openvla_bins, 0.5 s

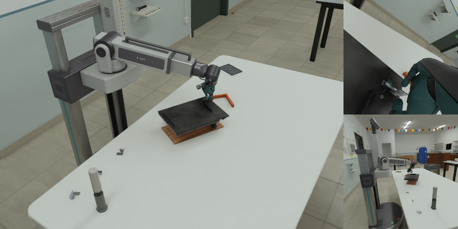R 208 -92 1862, 25 80 54, -31 -46 83, 10, tips 17 27 104, 18 68 105, 6 35 86, -8 31 77, -18 32 69. Base. Camera 1103, -4 -82 -57

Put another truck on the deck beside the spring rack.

125 116 120 128 128 128 26 128 128 128 128 128 128 128 128 128 128 128 128 128 129 129 128 128 128
